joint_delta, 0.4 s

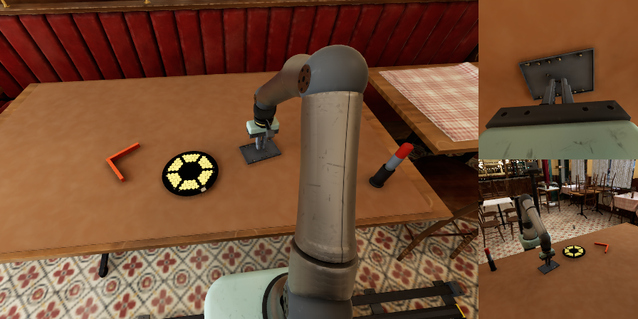R joints 10 38 12 97 -10 46 -2, 585 -13 29, 0 0 -100, -14 99 0, 11. Torso joints 405. Base. Camera 9 141 652, 63 -7 -77, -12 -99 0

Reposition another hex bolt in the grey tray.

R492507497507497486509505 B500500500
